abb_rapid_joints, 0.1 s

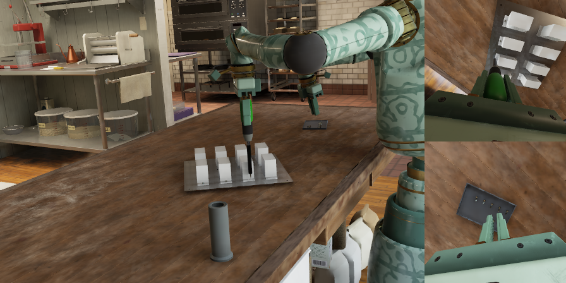R joints 66 48 -71 89 106 -120 26, 485 -339 67, -14 -20 -97, -80 60 -1, 9. L joints 73 72 -65 113 121 -115 -68, 428 371 191, 0 0 -100, 57 -82 0, 34. Torso joints 306. Base. Camera -202 1546 476, 52 -82 -25, -85 -52 -7
T_ROB_R: MoveAbsJ [66.0,47.7,-70.7,88.5,106.2,-120.3,26.1], vmax, fine, tool0;
T_ROB_R: g_MoveTo 9.1;
T_ROB_L: MoveAbsJ [73.3,72.2,-65.2,113.3,121.5,-114.5,-68.0], vmax, fine, tool0;
T_ROB_L: g_MoveTo 34.1;
Set_torso [306.2];
Set_base [0.0,0.0,0.0];

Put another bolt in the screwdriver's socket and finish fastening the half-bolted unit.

T_ROB_R: MoveAbsJ [64.4,50.3,-68.2,87.2,105.1,-115.0,27.9], vmax, fine, tool0;
T_ROB_R: g_MoveTo 9.5;
T_ROB_L: MoveAbsJ [73.5,72.2,-65.2,113.4,121.6,-114.7,-67.8], vmax, fine, tool0;
T_ROB_L: g_MoveTo 0.9;
